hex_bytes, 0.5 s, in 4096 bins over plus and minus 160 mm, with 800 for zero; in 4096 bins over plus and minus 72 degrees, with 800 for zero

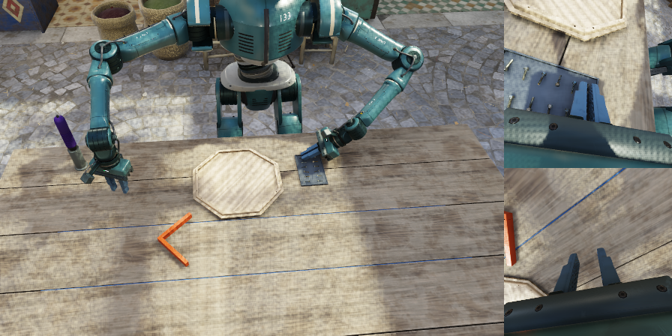R -411 952 768, 0 100 0, -97 0 26, 30. L 199 1044 996, -77 64 0, -12 -14 98, 6. Base. Camera 1064, 0 75 67, 100 0 0

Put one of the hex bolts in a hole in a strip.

800800800800800800BAF9367BB79A82D78785CFFF800800800
